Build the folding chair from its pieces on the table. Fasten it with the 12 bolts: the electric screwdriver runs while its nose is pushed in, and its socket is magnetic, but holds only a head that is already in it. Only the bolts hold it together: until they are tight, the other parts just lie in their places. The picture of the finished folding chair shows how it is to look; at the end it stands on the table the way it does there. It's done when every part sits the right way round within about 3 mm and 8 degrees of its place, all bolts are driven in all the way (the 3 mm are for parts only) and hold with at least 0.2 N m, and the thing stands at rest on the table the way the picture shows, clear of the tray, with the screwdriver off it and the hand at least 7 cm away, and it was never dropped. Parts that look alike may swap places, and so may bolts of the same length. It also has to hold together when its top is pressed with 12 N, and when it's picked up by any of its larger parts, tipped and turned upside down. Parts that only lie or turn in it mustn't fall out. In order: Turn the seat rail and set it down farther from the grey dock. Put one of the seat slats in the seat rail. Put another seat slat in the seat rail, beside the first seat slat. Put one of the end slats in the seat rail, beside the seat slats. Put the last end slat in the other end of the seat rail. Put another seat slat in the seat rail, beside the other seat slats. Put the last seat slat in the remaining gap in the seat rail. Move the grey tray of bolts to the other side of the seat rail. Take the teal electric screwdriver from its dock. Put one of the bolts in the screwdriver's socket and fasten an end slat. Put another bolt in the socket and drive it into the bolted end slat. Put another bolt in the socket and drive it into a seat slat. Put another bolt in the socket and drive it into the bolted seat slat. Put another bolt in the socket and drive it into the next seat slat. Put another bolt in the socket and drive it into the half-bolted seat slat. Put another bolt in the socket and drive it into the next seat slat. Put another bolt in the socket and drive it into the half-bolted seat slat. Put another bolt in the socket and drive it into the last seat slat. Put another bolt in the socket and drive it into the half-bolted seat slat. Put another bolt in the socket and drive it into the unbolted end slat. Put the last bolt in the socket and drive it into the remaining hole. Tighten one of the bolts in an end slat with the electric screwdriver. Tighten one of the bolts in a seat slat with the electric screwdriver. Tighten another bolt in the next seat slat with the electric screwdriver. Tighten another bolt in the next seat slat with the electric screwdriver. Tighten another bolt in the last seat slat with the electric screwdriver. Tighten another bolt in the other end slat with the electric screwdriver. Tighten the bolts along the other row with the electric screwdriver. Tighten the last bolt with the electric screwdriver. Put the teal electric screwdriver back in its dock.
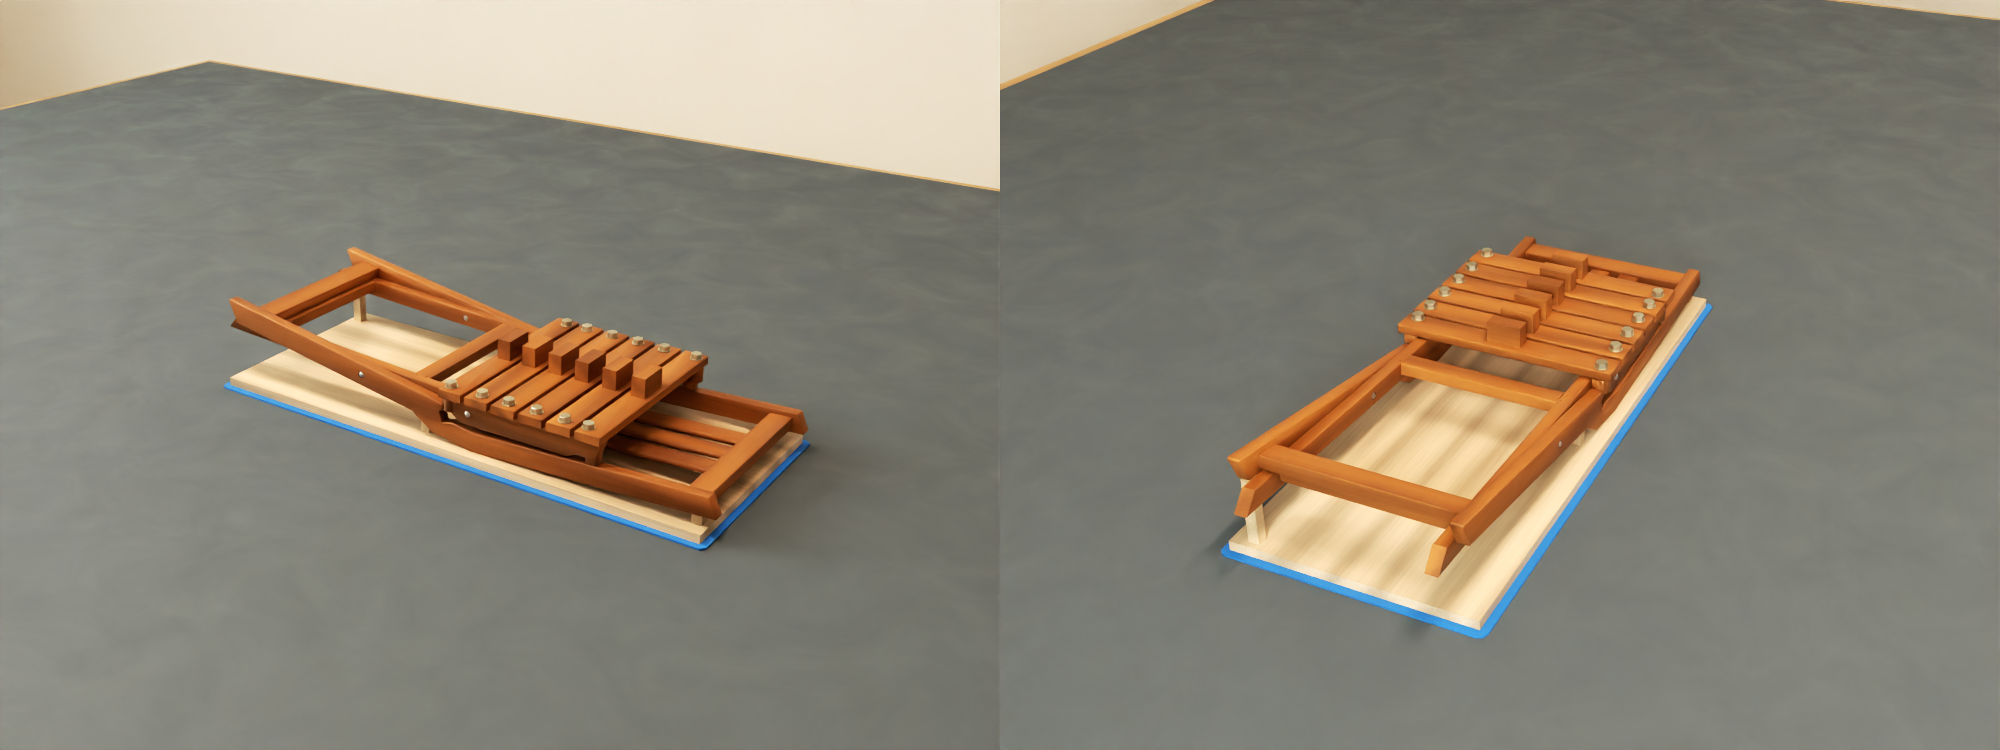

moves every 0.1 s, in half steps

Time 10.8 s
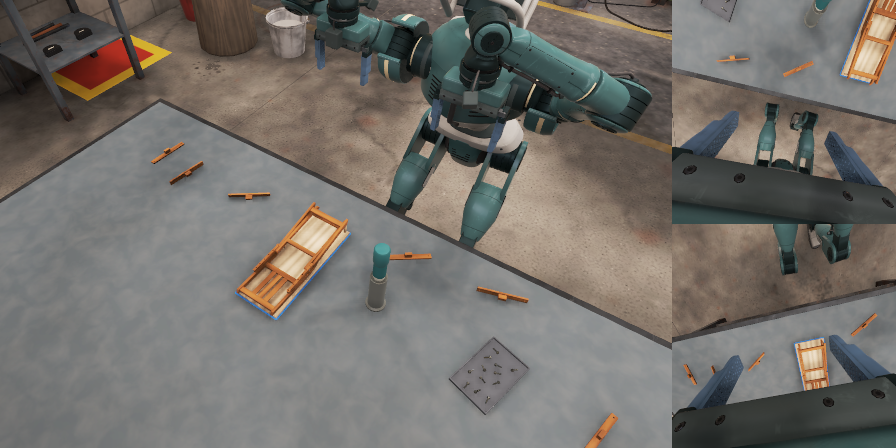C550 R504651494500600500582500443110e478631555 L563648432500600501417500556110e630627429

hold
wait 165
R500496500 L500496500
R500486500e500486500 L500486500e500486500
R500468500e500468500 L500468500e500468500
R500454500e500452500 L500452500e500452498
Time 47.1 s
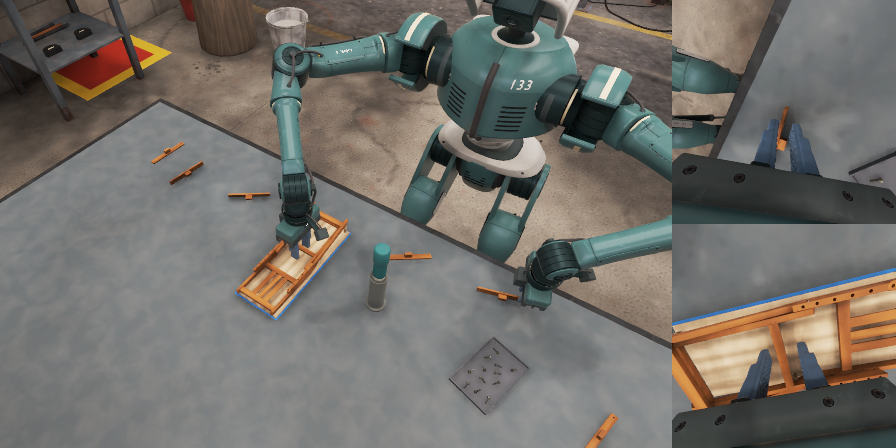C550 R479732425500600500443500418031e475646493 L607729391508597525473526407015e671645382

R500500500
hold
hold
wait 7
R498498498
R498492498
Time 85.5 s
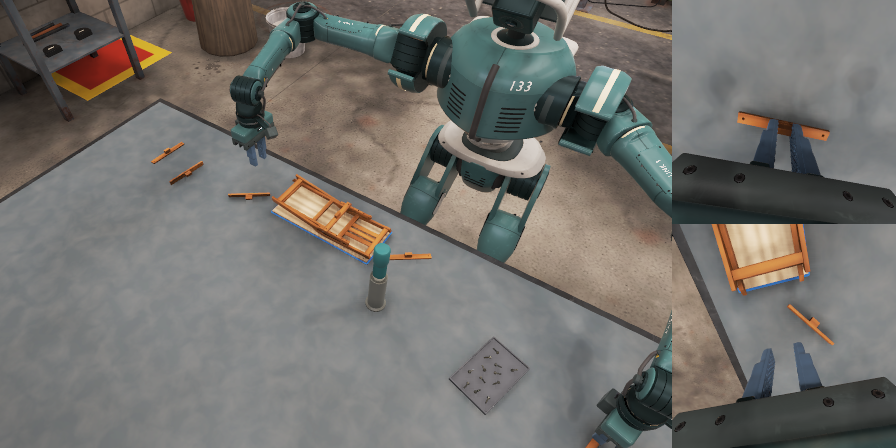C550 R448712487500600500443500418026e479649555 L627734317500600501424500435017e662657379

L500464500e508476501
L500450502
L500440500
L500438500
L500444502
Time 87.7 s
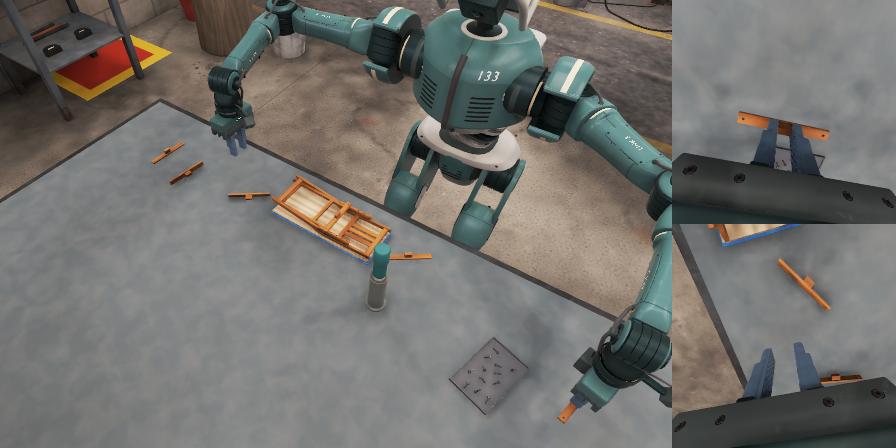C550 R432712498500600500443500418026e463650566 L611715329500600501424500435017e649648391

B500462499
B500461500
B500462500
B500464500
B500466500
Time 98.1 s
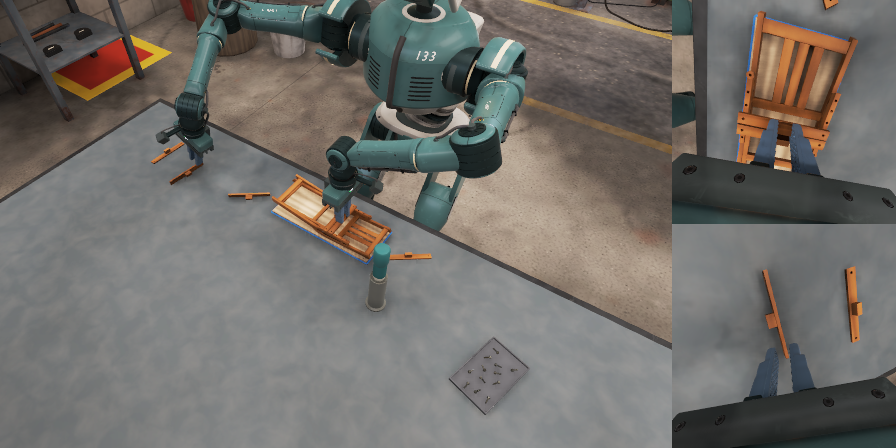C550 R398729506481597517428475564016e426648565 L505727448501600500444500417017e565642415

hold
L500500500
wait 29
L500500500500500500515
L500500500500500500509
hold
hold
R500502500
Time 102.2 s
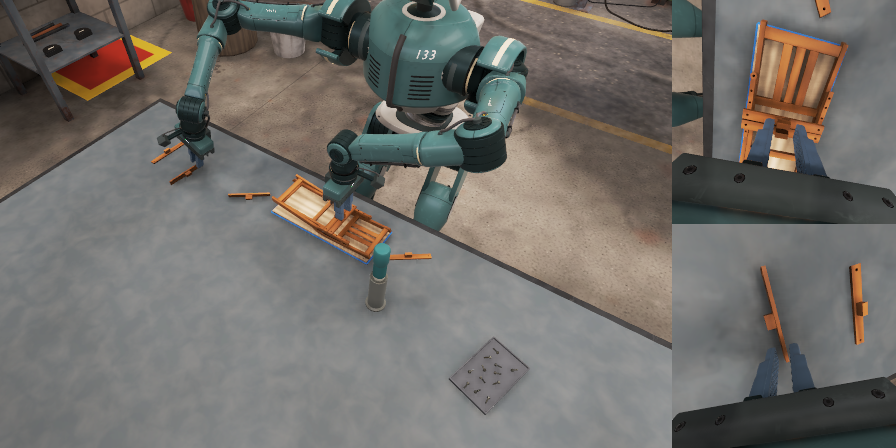C550 R398732507481597517428475564016e426648564 L506721448500600500444500417026e566638415

R495520505 L523454484
R497514504 L528462480
R500510502 L528470480
L523480486
L516488489
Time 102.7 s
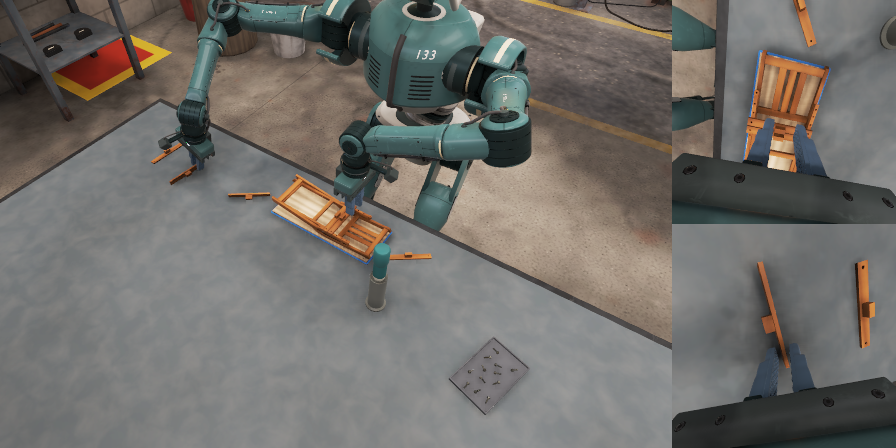C550 R398735508481597517428475564016e426649564 L512712443500600500444500417026e576633412

L509496493
hold
R500500500500500500484
L500500500
hold
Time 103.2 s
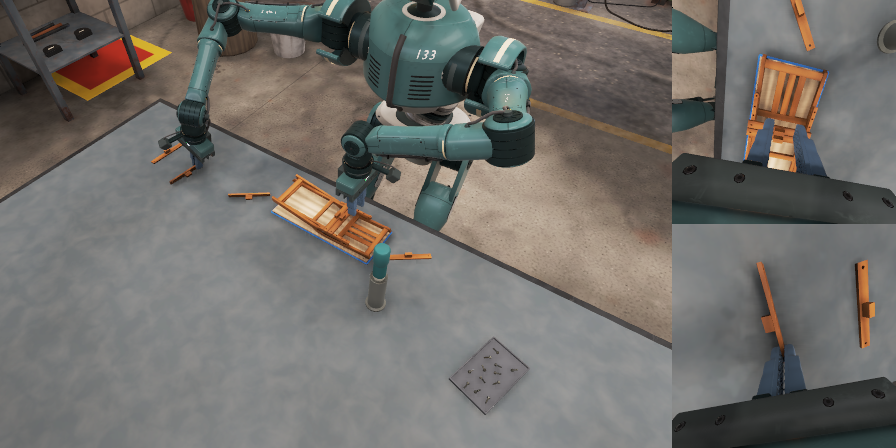C550 R398735508481597517428475564004e426649564 L513712443501600500444501417026e577633412

hold
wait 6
L500498500
R500494498 L498488498502500502500
R502486498 L497474493505500507500
R505470497 L496454489510500514500
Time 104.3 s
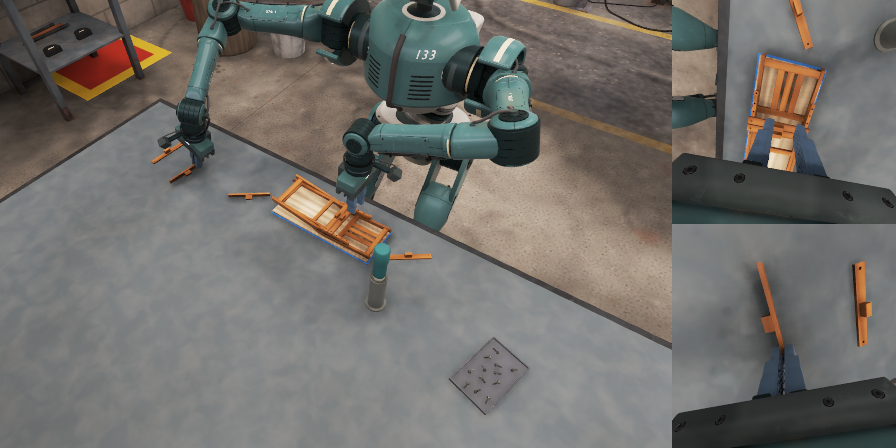C550 R398733507481597517428475564004e426649564 L512708442497600503444501417026e579632412

R509456493 L495434485513500518500
R518444487498500498500 L493416483516500523500
R530436479495500493500 L491402480520500528500e573486498
R546432469492498488500 L491398480519500530500
R559432462491498484500e502480500 L491394480521498530500
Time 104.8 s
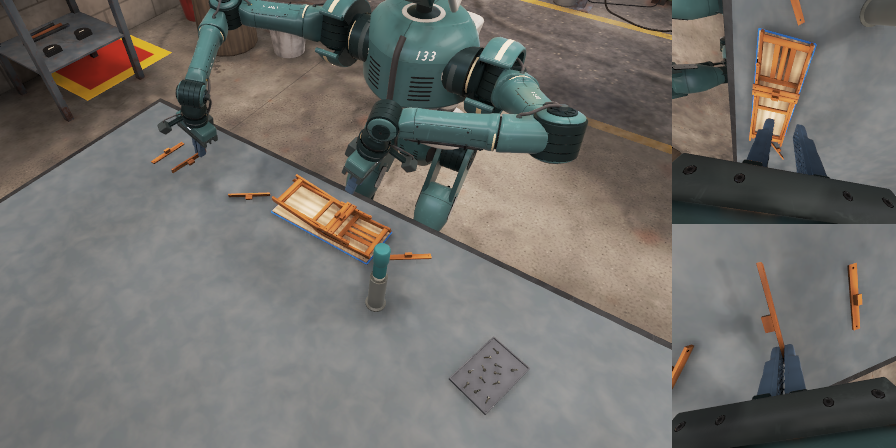C550 R406717502486598512426482565004e427646567 L510685437474595518444500417026e596629411

R571436455489498482500 L492396478522500528500
R580442451487498480500 L490392476521500530500
R584448450485498479500 L488394476519500530500
R586448448485496479500 L488394476520500528500
R586450448485496479500 L489406480520500526500e520498503
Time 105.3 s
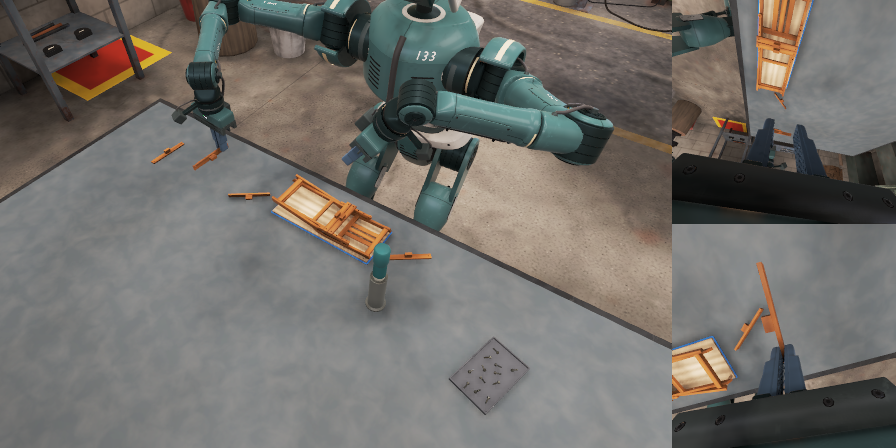C550 R427703489504600500423503564004e427642565 L507657431451580534444501417026e607631411

R586452448486498477500 L493420484516500523500
R588454448484498477500e498482477 L492444490511500518500
R588454448483498479500 L489468496508500512500
R588452446483498479500 L487490502
R588452446483496479500 L487508506
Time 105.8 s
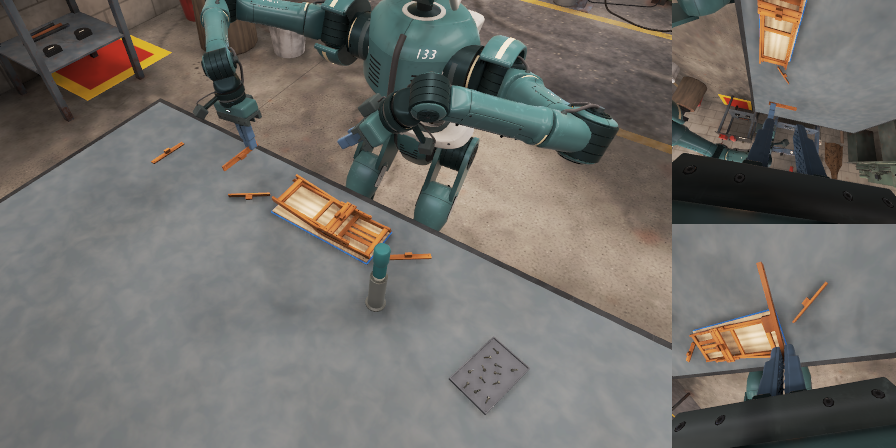C550 R450690475523596486425526560004e426638558 L505646430442571540444501417026e609630411

R588452446483496479500 L486514508
R588452448483498479500e502484466 L488516510
R588450448483498479500 L488516510
R586448448483498479500 L488516508
R586448448483498479500 L488514508
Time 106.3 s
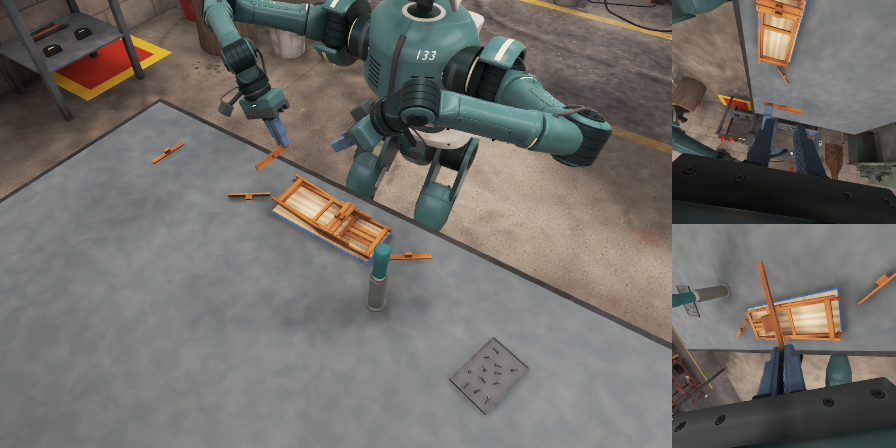C550 R473677462540588474430548553004e426634549 L502651432442571540444501417026e607631411

R586448446481498479500 L488514508
R584446448481498479500e508484457 L488514508
R582448451483498481500 L488516508
R575452454485498483500 L488514508
R562460460486498485500 L491512507
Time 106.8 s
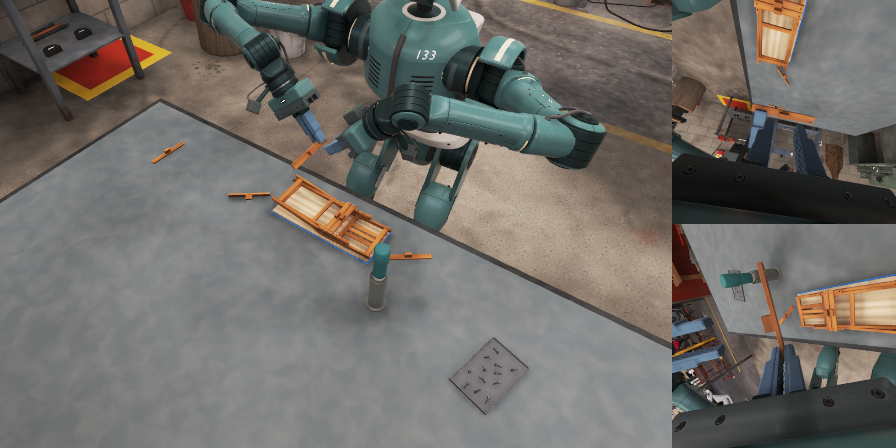C550 R494664449554575463438566543004e428631537 L499654434442571540444501417026e604632410

R544470471490498488500 L493508505
R527482482493500491500 L496504501
R514490492
hold
R500500500 L500500502
hold
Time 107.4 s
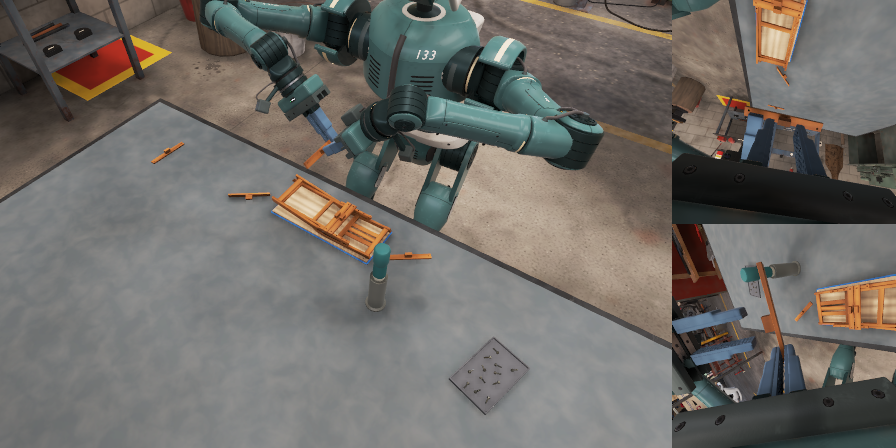C550 R499660446558571460442571540004e429630532 L498655435442571540444501417026e603632410

hold
hold
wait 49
L498502502502500500500
L493506503
L489510504502502498500
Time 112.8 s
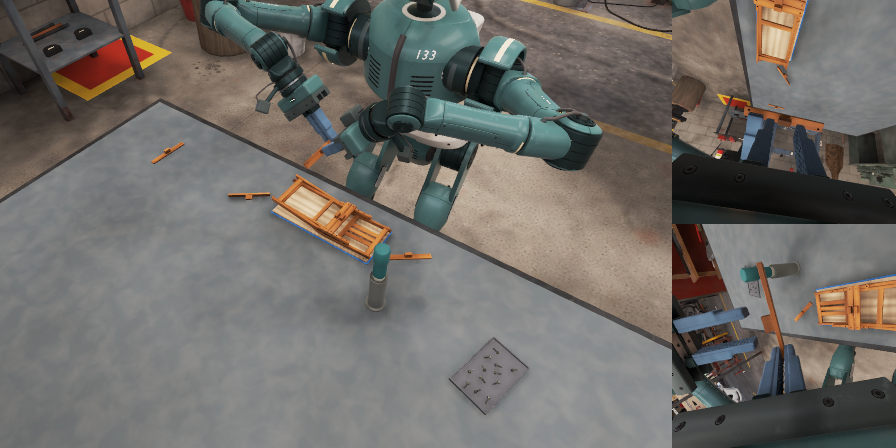C550 R499661446558571460442571540004e429630532 L497656435442571541444502417026e603632410

L486514508
L486516510
L488514508
L491510507
L493508505
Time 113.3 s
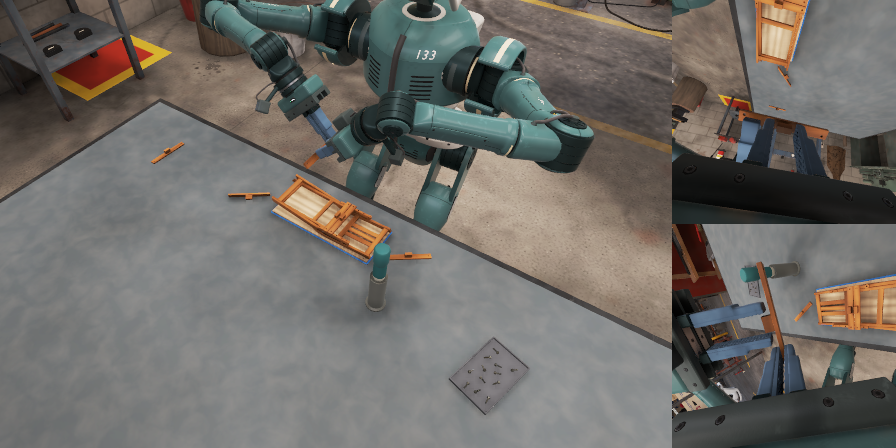C550 R499661446558571460442571540004e429630532 L494659437443571542443502418026e600633409

hold
hold
L502500498500500500486
hold
L500500500
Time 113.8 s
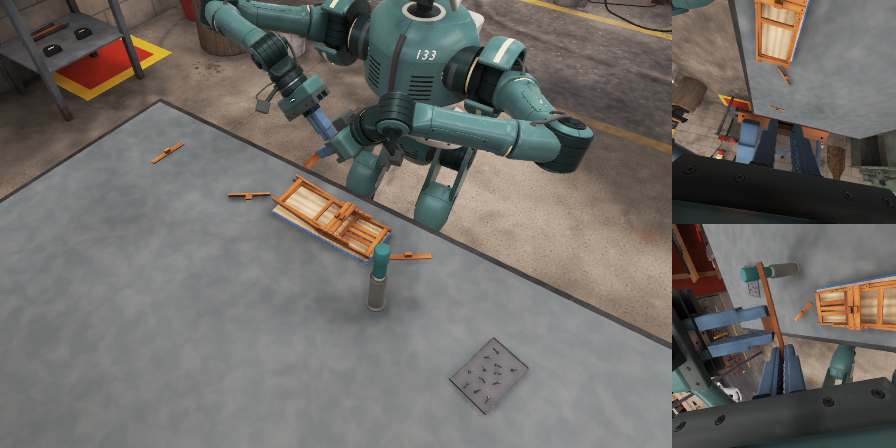C550 R499661446558571460442571540004e429630532 L494660437443571542443502418017e599634409

hold
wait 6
R500500500500500500520
hold
hold
hold
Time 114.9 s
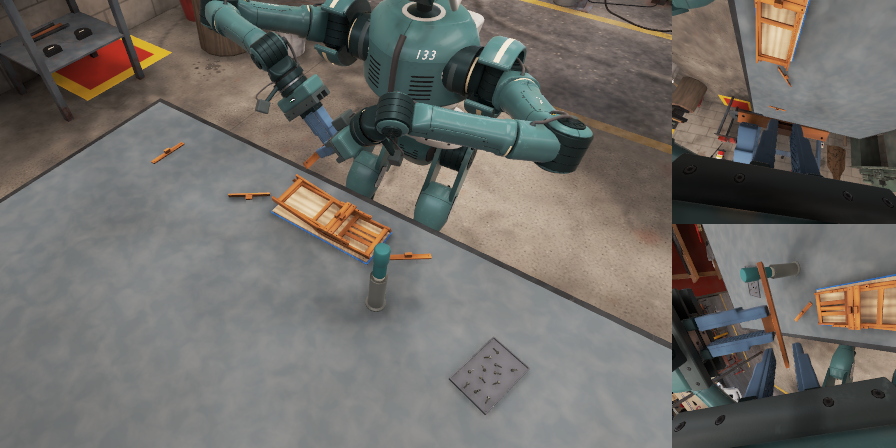C550 R499661446558571460442571540024e429630532 L494660437443571542443502418017e599634409

hold
R495494503
R488488508
R480482513500498502500
R473480516497494504500 L500502500500500498500
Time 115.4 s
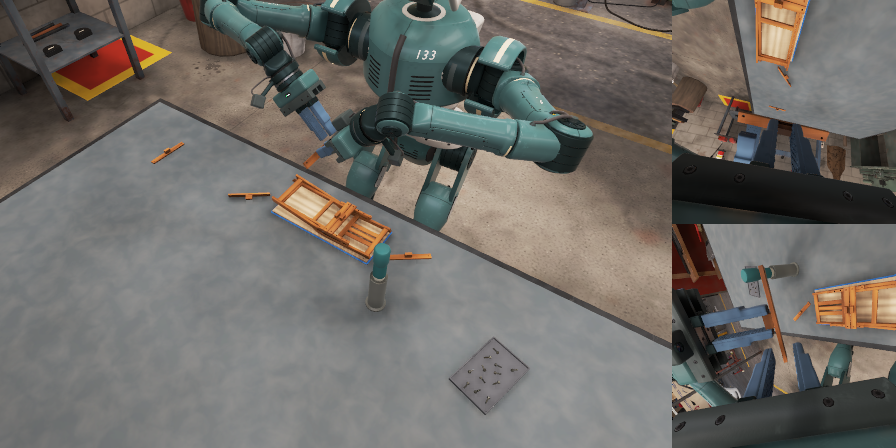C550 R496658448558571460441570540024e429630534 L494660437443571542443502418017e599634409

R462490520496488511500 L501514504497500495500
R451508524493478519492 L501528508493500491500
R443534527489464529500 L502550514489500484500
R437556526488454536500 L505570519484500477500
R435572525487446540500e497516508 L506590525478500472500
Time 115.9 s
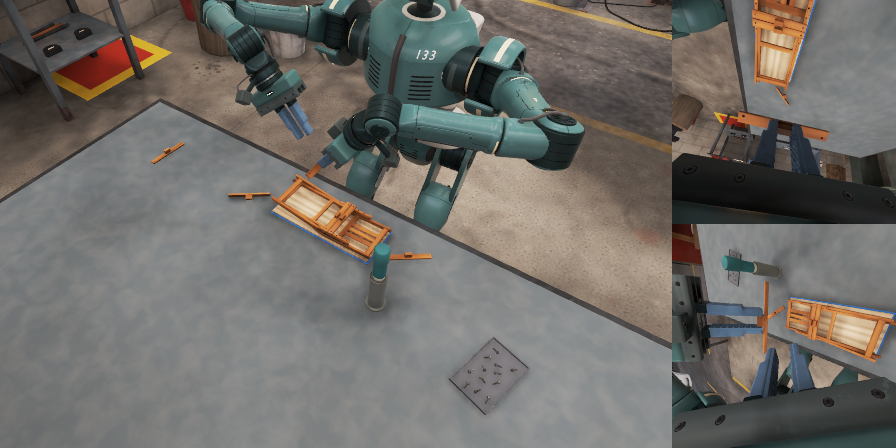C550 R482665454551581469418556513016e427634539 L495672440454582534443502418017e595632410

R431580525489440543500 L505600529477500470500e445478511
R428582526491434541500 L505606531475500467500
R426582528494432537500 L507604530474500465500
R428580528494432534500 L509602528474500465500
R428580528497430532500 L509602528475500467500
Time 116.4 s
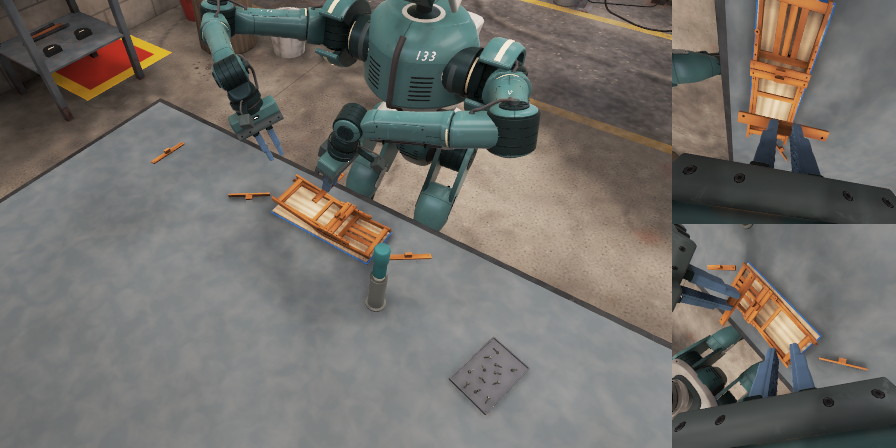C550 R464686461534593488413526457016e426640540 L496699448481597514444501417017e577628413

R428580526499428528500 L508596526479500470500
R427578526504426525500 L508590522480500474500
R428576526506428521500e500514488 L505572517485500481500e437514526
R430576528507426519500 L502556513490500488500
R430578528509424516500 L501538506495500493500
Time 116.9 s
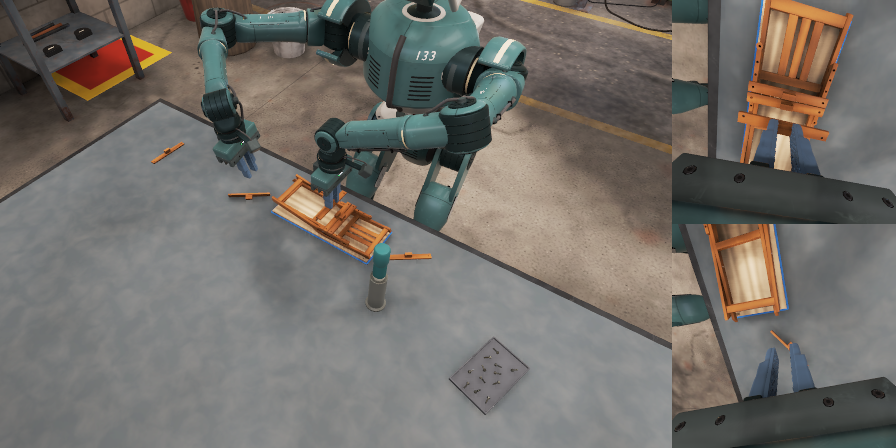C550 R445707468515598509454515412016e426645538 L498719453500600500444500417017e559632420

R430580527514428515500 L500522502
R439578524514434511500 L500510500
R450570522513444506500
R462558520510460504500
R475548516508474503500
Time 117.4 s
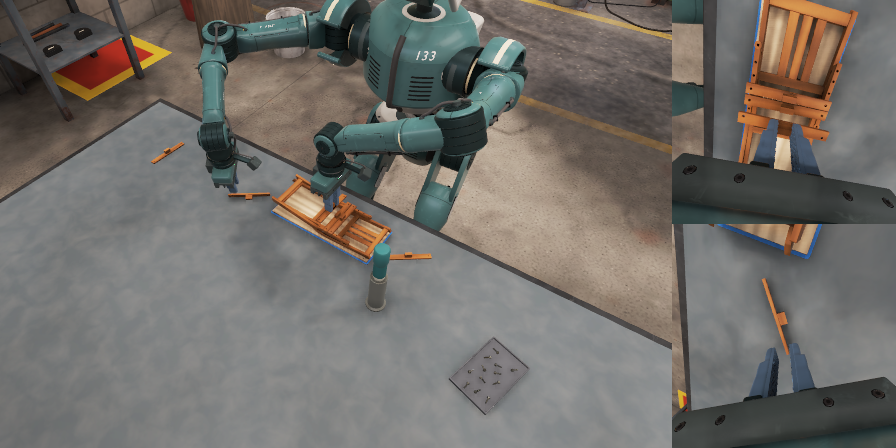C550 R431725474501597524499524403016e426652533 L498721453500600500444500417017e557633420

R488534510504486501500
R495522503
R498510502
R500504500500500502500
hold
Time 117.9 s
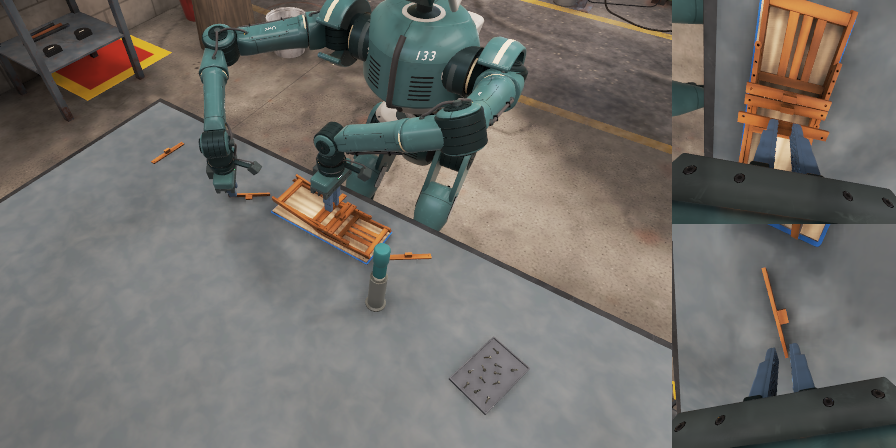C550 R430729475499597526503526403016e427654533 L498721453500600500444500417017e558633420

hold
hold
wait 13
L502504500
L502510500
L502520500500502500500
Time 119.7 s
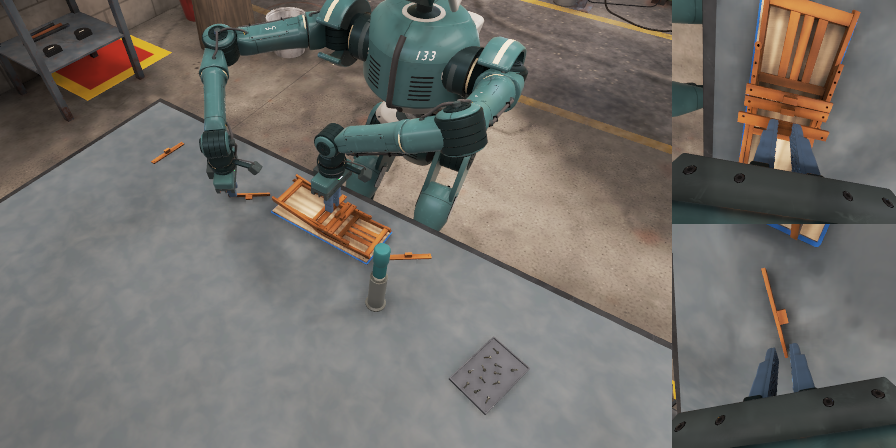C550 R430729475499597525503525403016e427654533 L498722453500600500444500417017e557634420

L500524500
L500522500
L500516500
L500510500
hold
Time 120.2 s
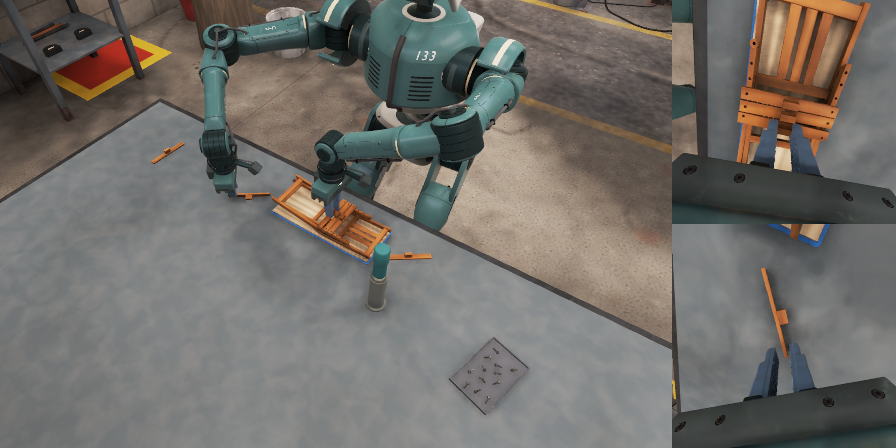C550 R430729475499597525503525403016e427654533 L498726453500600500443500418017e556637420

L500502500
hold
hold
hold
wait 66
L500500500500500500515
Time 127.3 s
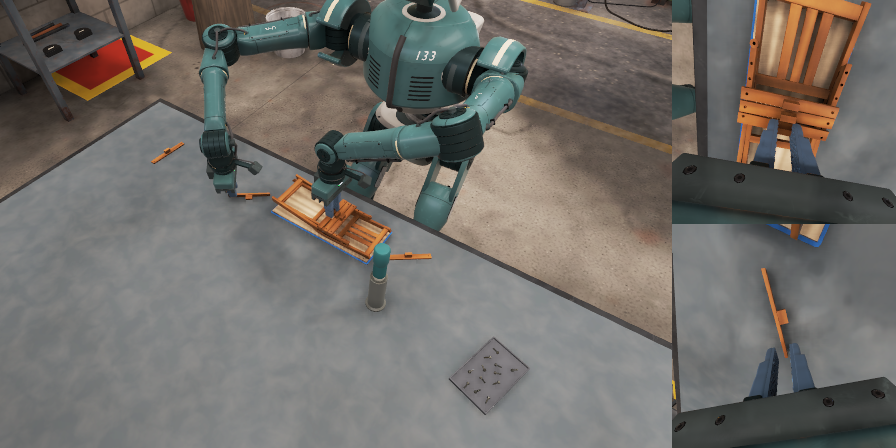C550 R430729475499597525503525403016e427654533 L498726453500600500443500418017e556637420

L500500500500500500509
hold
R500502502 L500496500
R500506502 L498488500
R499512504 L503476496
